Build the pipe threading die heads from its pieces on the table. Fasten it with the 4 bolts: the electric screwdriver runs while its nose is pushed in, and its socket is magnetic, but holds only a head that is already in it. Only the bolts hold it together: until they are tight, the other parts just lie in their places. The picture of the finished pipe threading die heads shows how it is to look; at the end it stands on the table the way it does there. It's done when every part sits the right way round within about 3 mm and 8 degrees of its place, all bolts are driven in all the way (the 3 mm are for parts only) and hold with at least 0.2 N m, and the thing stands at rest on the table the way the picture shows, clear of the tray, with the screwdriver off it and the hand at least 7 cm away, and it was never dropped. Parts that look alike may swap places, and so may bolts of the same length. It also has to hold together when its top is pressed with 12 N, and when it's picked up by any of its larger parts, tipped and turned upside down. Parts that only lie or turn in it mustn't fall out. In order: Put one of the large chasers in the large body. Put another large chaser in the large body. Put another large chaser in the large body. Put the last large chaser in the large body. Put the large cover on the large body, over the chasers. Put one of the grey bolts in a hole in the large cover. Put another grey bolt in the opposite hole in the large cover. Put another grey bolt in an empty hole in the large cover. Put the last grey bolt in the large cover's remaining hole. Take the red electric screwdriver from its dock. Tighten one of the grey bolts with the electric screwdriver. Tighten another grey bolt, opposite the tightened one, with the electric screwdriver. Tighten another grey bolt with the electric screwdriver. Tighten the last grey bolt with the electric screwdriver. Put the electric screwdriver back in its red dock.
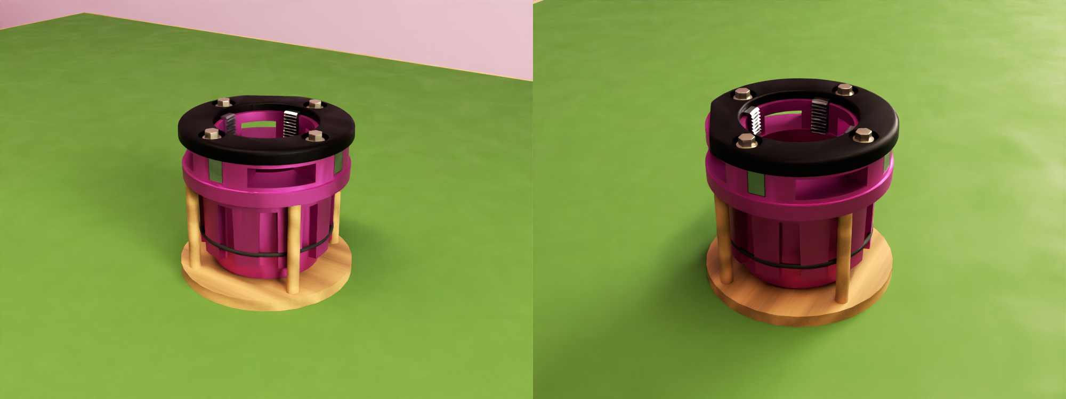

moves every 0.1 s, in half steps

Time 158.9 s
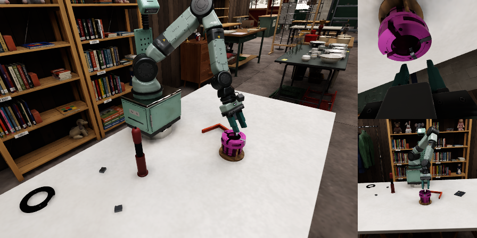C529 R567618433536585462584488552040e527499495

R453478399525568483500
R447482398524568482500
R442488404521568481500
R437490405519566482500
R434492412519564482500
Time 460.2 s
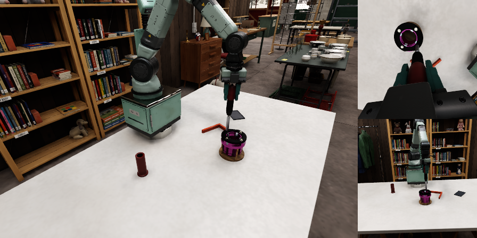C529 R556587447500600499401500511035e499478477

hold
R500506500
hold
R500506500
hold
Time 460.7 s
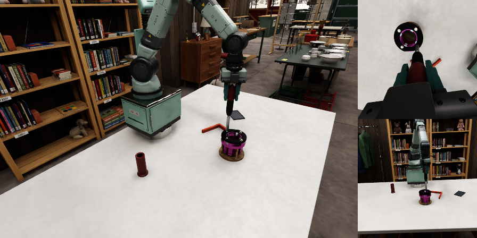C529 R556587447500600499401500511035e499478477

R500506500
hold
R500506500
hold
hold
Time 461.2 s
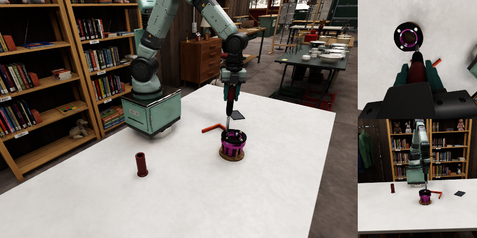C529 R556588447500600499401500511035e499478477

hold
hold
Re499500491
hold
R500504500
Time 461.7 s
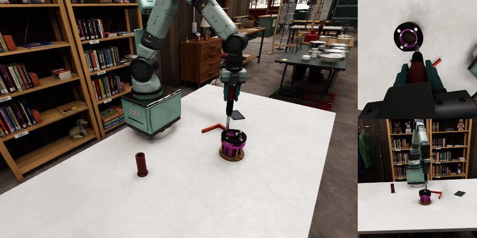C529 R556588447500600499401500511035e499478476

R500506500
hold
hold
R500506500
hold
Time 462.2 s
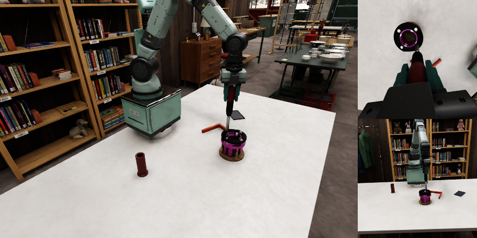C529 R556588447500600499401500511035e499478476

hold
hold
R500506500
hold
hold
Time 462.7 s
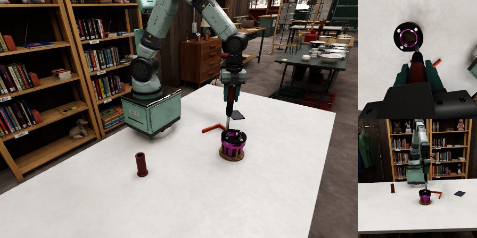C529 R556588447500600499400500510035e499478476

R500506500
hold
hold
hold
hold
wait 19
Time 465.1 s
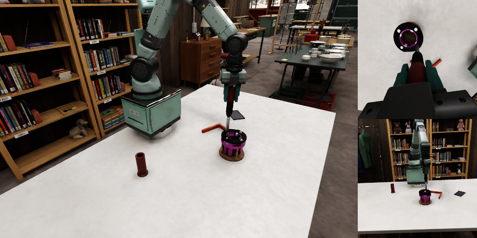C529 R556589447500600499401500511035e499479476

hold
hold
hold
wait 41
R500502500
R500496500
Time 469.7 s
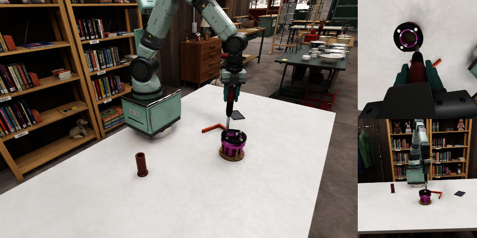C529 R556588447500600499401500511035e499478476

R500486500
R500474500
R501458502
R500450500
R472454480
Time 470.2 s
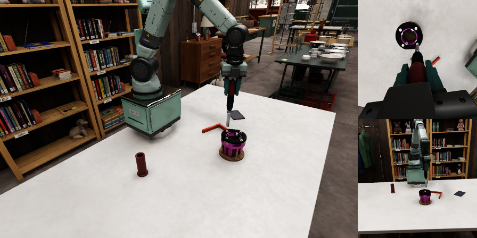C529 R556581447500600499401501511035e495476477

R433462449
R402472428
R395480428
R392486430
R394492438
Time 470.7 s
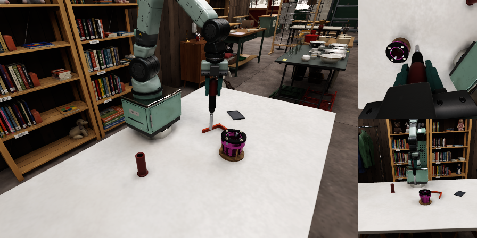C529 R531575430501600499401501511035e480472476

R394494441
R396496444
R399498449
R395500454
R393500458
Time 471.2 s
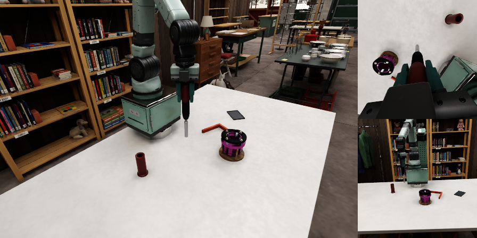C529 R504574417501600499401501511035e470470476

R395502464
R392504468
R393508472
R392512475
R397516479
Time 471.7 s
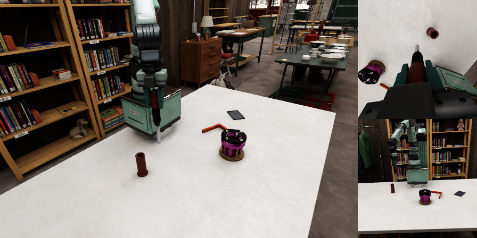C529 R476577410501600499401501511035e464469475

R407520482
R421524485
R437528489
R455528494
R476522497
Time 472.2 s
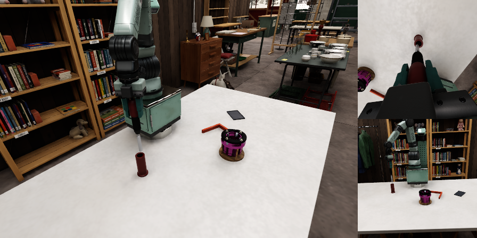C529 R459584407500600499401500511035e465470469

R489512498
R497506499
hold
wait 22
R500500500
R500504500
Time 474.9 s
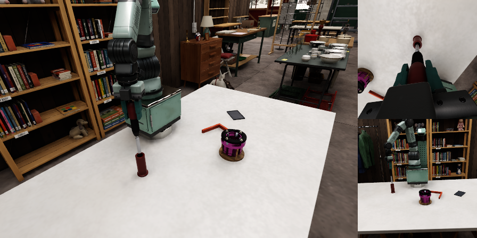C529 R458585407500600499401500511035e466471467

R500512500
R500520500
R498528501
R497540499
R498550501
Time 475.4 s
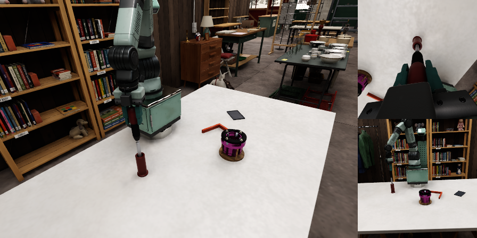C529 R458592407500600499401500511035e469473461

R500558500
R501558502
R498560501
R500552500
R500544500
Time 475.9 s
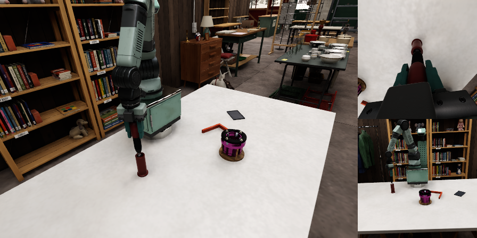C529 R458607407500600499401500511035e472479447

R500532500
R500522500
R500512500
R500504500
hold
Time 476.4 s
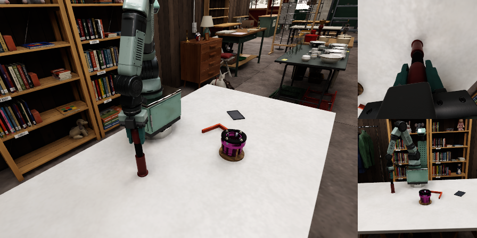C529 R458613407500600499401500511035e472481442

hold
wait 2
R500500500498500501522
hold
hold
R500500500500500500500
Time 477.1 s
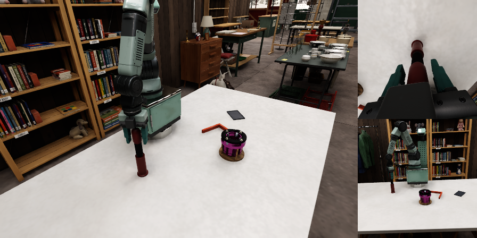C529 R458613407500600499401500511057e472481442

R500498500
R500490500
R500476500
R500458500
R500442500
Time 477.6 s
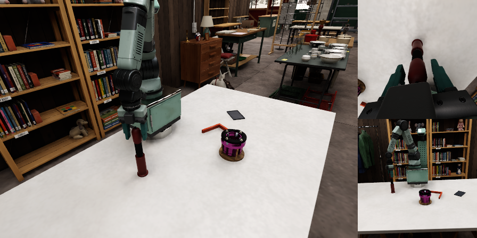C529 R458606407500600499401500511057e472479447

R500428500
R500422500
R500428500
R500438500
R500456500
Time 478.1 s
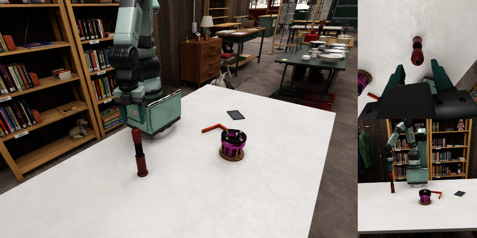C529 R458589407500600499401500511057e468472463

R499474498
hold
R500498500
hold
hold
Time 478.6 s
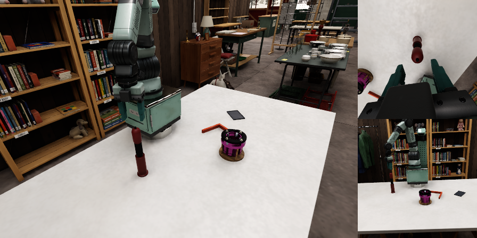C529 R458587407500600499401500511057e467471466

hold
hold
hold
hold
hold
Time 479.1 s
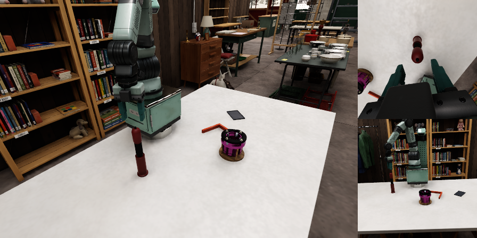C529 R458587407500600499401500511057e467471466

done
